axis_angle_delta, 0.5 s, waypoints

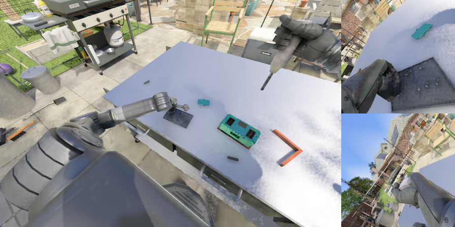R 572 51 445, -38 92 9, 92 38 2, 0, tips 36 64 103, 20 35 74, 5 36 75, -9 29 71, -21 28 69. L 458 319 1, 1 1 -100, -95 -31 -1, 0, tips 17 -41 107, 19 -55 109, 6 -44 74, -10 -40 66, -21 -39 59. Base. Head 36 50. Camera 86 46 589, 48 38 -79, 58 -81 -4

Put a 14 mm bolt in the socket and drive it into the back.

right position: 0.0 0.0 0.1; rotation: -0.94 -0.35 0.00 0.5; thumb: -0.2 1.0 -0.6; index: -0.1 0.9 -2.2; middle: -0.1 0.5 -2.4; ring: -0.1 1.0 -2.5; little: -0.1 1.3 -2.6
left position: -0.1 0.0 0.2; rotation: -0.33 0.94 -0.12 0.4; thumb: 0.0 -0.1 -0.1; index: 0.0 0.3 -0.2; middle: 0.0 0.0 -0.5; ring: 0.0 0.0 -0.5; little: 0.0 0.0 -0.3
base: 0.0 0.0 0.0
